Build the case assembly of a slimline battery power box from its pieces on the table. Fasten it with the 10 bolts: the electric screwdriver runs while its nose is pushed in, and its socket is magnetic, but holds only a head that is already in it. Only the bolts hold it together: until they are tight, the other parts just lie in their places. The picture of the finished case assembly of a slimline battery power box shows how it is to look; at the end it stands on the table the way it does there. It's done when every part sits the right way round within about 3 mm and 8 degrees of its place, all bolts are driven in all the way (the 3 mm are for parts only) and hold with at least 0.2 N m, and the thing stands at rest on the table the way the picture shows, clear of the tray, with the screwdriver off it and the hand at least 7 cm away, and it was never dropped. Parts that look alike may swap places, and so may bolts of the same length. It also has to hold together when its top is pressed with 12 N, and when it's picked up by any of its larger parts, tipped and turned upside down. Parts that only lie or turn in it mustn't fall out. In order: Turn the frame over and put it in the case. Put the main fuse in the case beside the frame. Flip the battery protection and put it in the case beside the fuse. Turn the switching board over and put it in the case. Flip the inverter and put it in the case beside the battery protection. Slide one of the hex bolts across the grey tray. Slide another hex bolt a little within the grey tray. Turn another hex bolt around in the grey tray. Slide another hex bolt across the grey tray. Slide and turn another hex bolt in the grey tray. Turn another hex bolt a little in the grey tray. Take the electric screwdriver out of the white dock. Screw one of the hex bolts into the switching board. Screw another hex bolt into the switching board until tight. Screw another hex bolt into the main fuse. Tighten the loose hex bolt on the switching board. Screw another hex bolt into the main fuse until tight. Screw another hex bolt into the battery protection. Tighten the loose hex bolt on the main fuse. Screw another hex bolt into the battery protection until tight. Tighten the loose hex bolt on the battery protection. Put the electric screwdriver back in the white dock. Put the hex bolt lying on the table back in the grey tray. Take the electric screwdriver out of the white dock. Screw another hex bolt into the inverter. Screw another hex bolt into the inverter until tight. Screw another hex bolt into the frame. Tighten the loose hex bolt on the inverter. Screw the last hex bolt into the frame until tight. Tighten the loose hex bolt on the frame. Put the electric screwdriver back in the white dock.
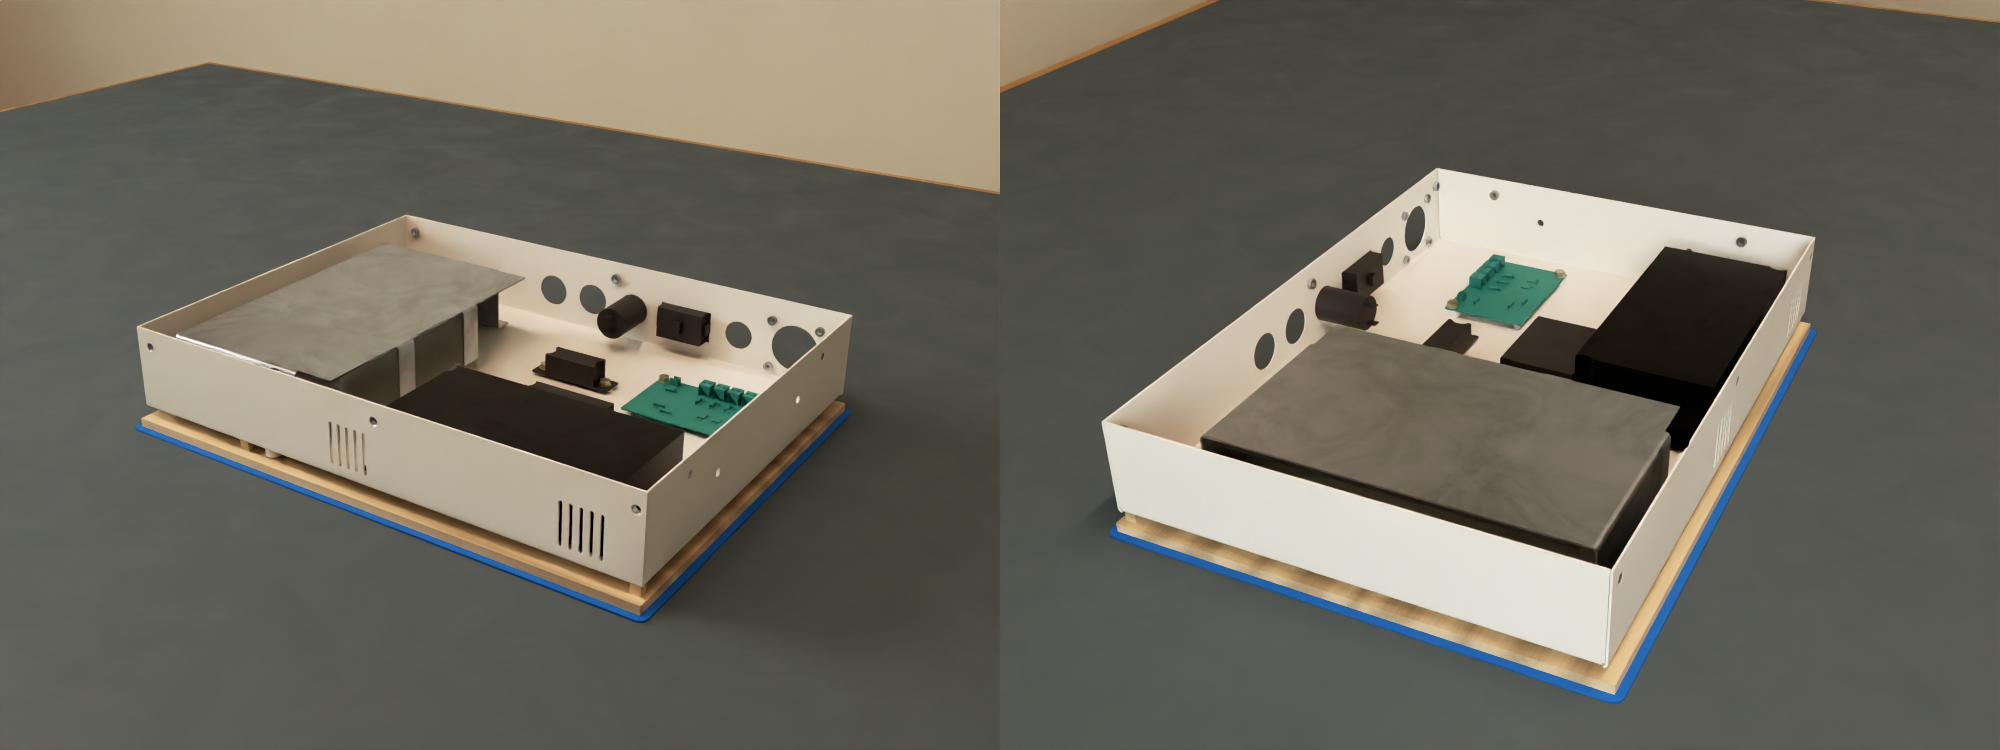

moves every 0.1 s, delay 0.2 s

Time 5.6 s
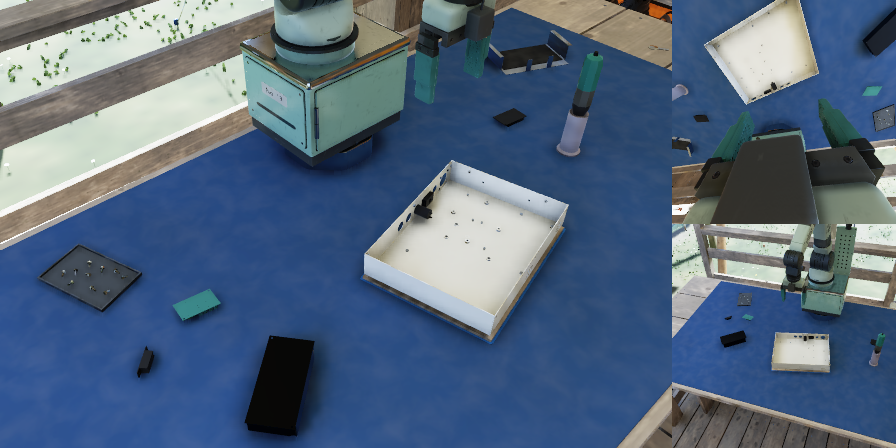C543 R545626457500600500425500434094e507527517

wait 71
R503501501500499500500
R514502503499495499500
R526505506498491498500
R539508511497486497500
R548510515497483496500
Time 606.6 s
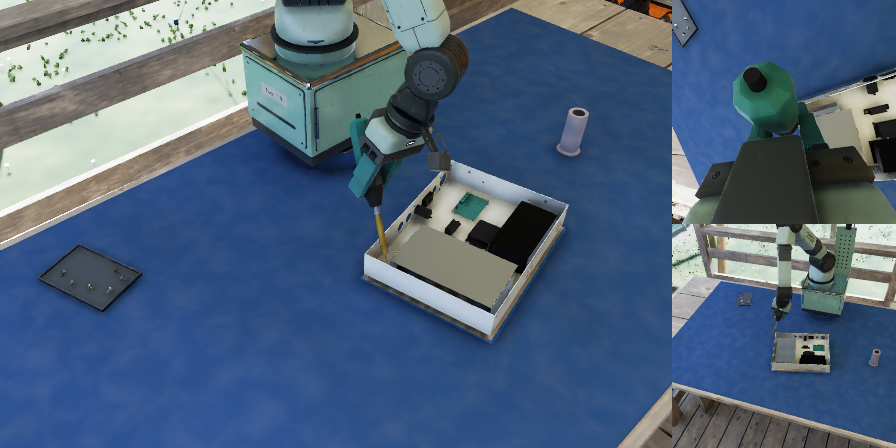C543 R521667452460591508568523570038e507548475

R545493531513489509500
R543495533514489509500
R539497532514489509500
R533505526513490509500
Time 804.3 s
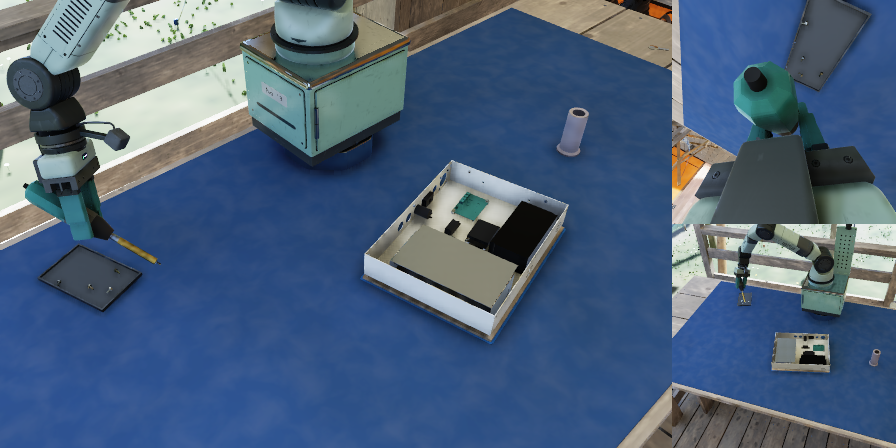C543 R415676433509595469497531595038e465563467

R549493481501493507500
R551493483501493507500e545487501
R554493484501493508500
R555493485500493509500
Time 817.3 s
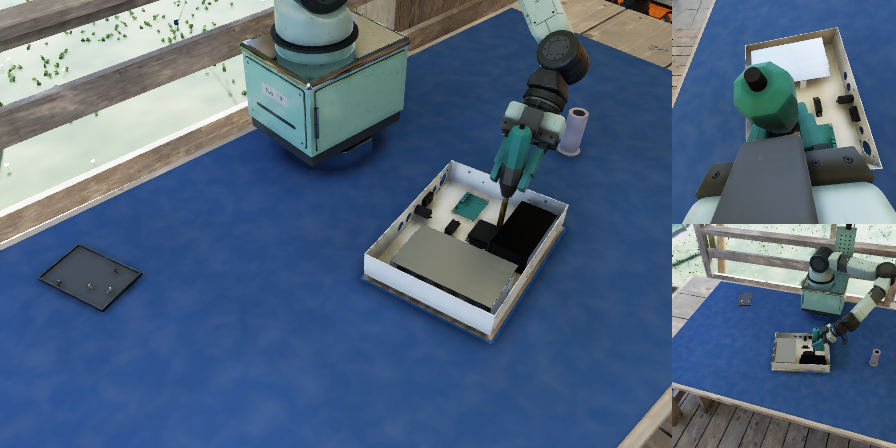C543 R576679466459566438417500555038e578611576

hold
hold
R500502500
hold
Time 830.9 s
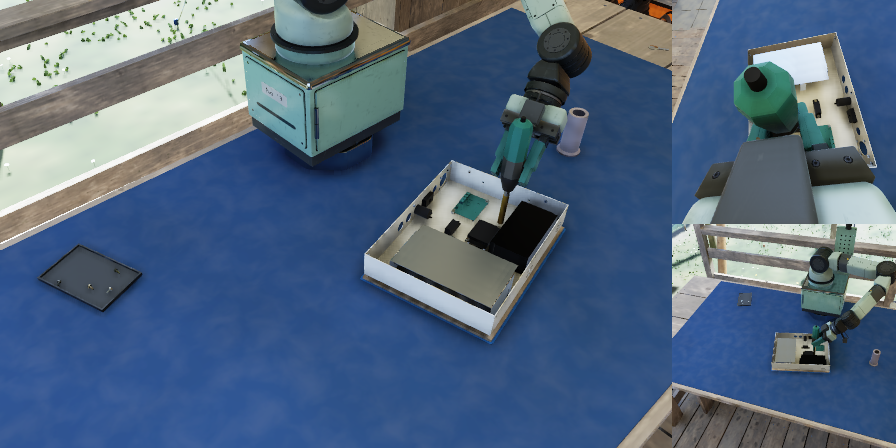C543 R576676466459566438417500555038e577609576

R497477498501502499500
R491473491502504496500
R481473480503507494500
R472476470504509493500
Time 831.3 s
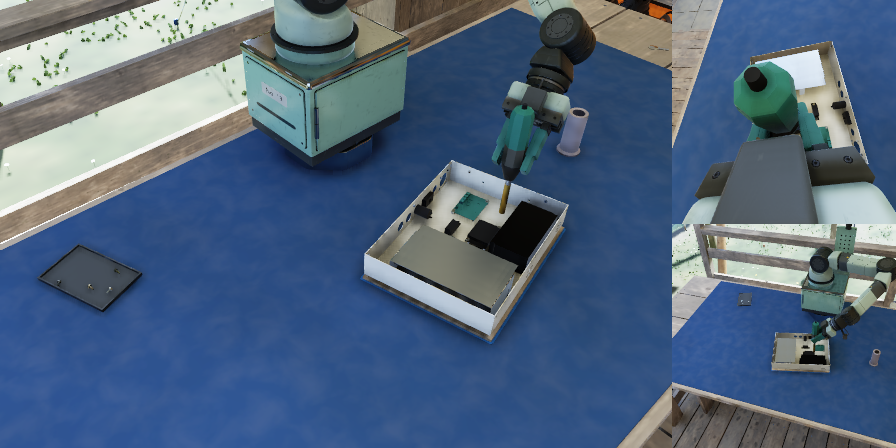C543 R574667465459568440418501558038e577602575

R467487465504509494500
R463494462504508494500
R461499461503508493500
R459500463503508493500e500477445
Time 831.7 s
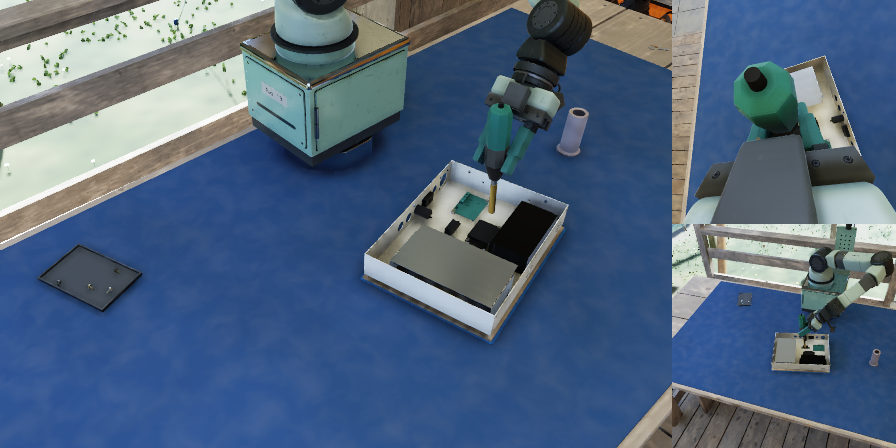C543 R561661450459576450427505568038e580588556

R458501466502508493500
R457501467502508493500
R456501468502508493500
R455502471502508493500
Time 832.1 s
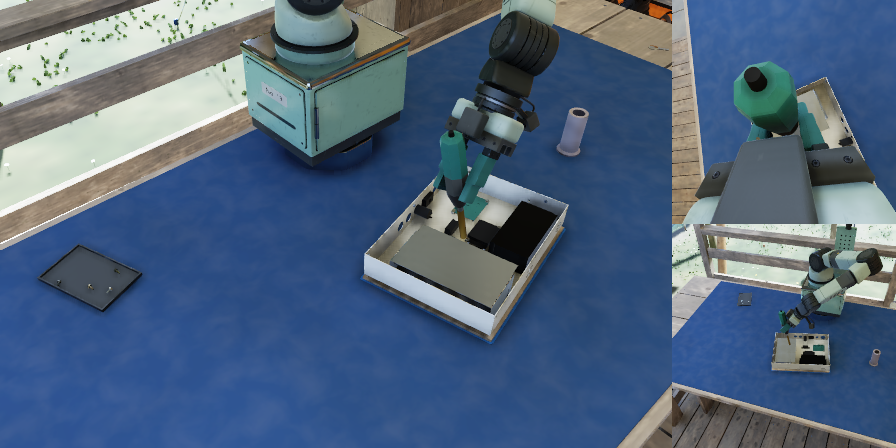C543 R542662435462582458436509576038e578578532

R451502473502508493500
R450503478502507493500e471479447
R449502481501508493500
R448502483501508493500
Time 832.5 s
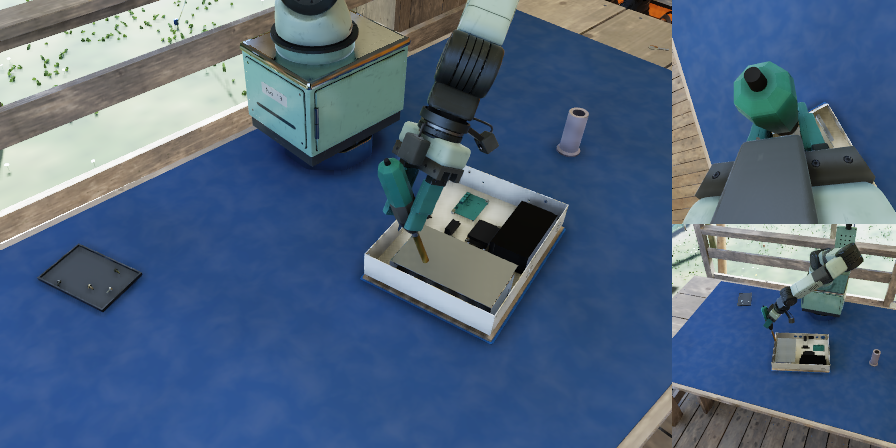C543 R522663423466587465447513584038e568568508

R448502485501508493500
R448502486501508492500
R447502489500508492500
R447502492500508493500e454490467
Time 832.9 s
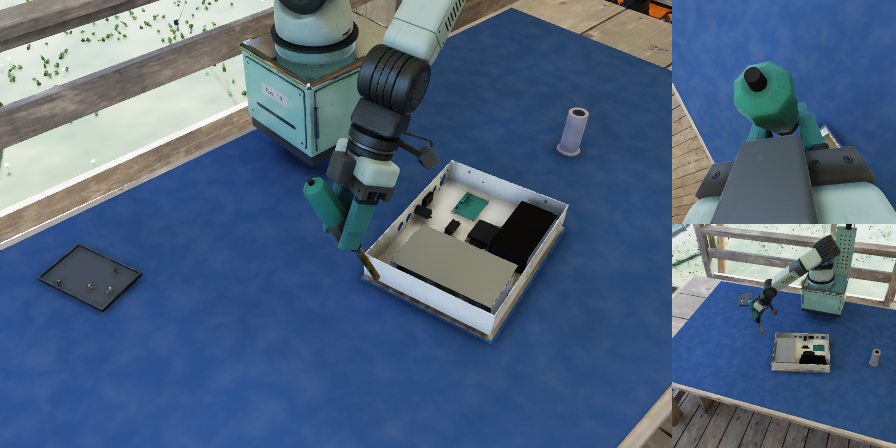C543 R500665417472591470459517590038e550561488

R450502495500508493500
R448503497500508492500
R447503499500508492500e453497475
R447504501500508493500
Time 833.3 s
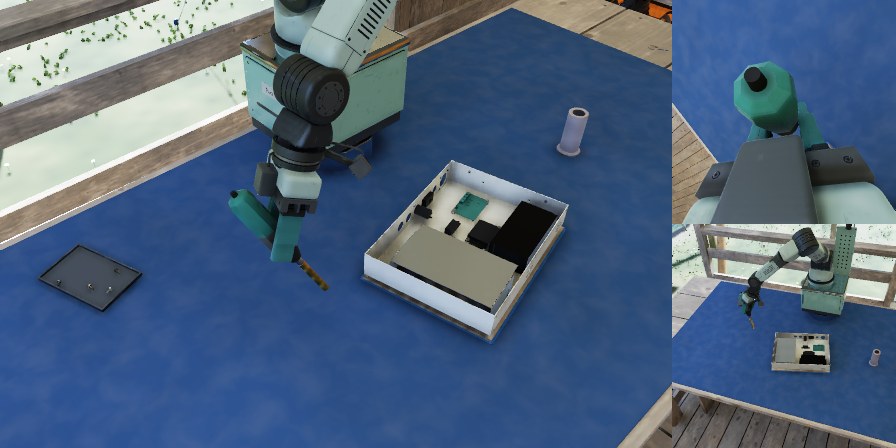C543 R477666414480594473472520594038e530557475

R445504503499508493500
R445504506499508493500
R445503508499508493500
R445503511498508493500
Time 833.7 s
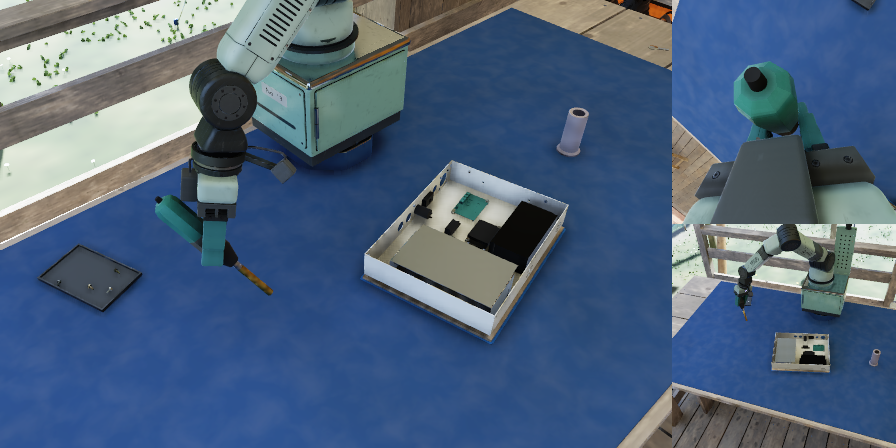C543 R454669415487596475485523596038e510557467

R445503514498509492500e454508490
R447503516498508492500
R447505519498508493500
R449505521498508493500
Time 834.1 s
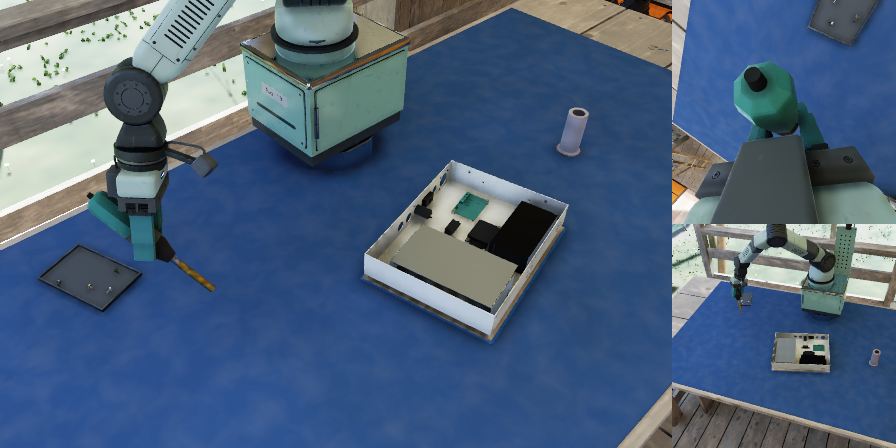C543 R432671420495596474500526596038e490561463

R451506522498508493500
R453505524497509494500
R454505526497509494500
R454504527497508493500e457516507
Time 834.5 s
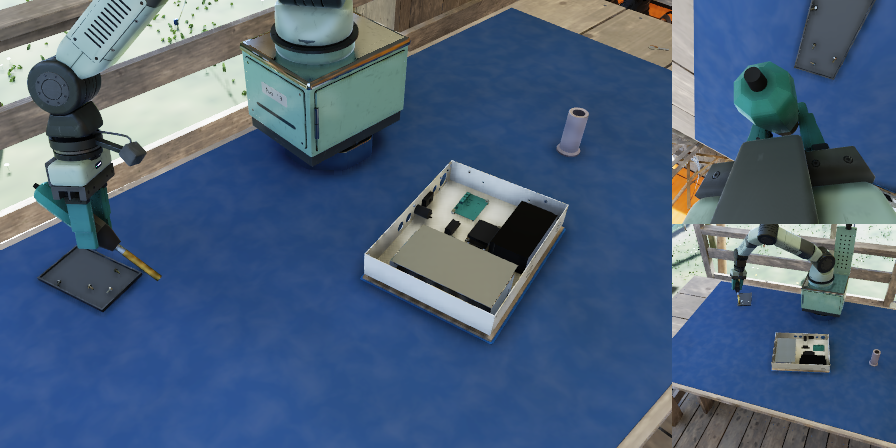C543 R410673430502595470515529595038e470566463

R455506529497508493500
R456510531496508494500
R460516531495509493500
R465526530495509493500
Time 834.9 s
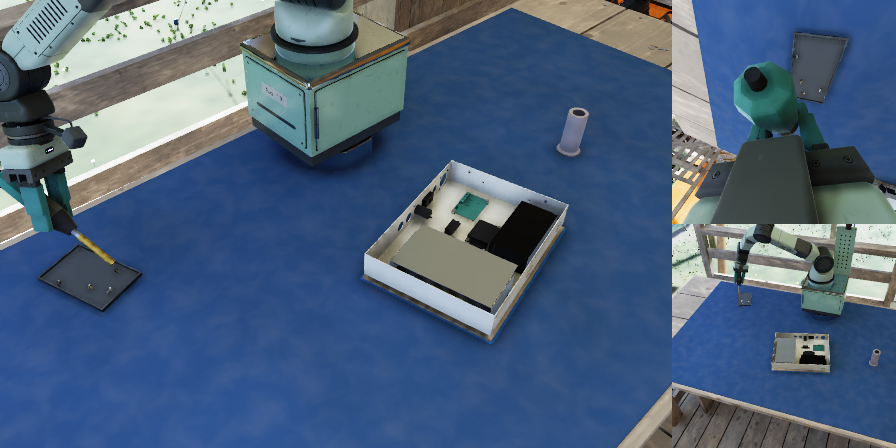C543 R391676442508593465529531590038e452572468

R475536525496509494500
R483541519496508495500
R489538514497506496500e476532507
R494530509498504497500
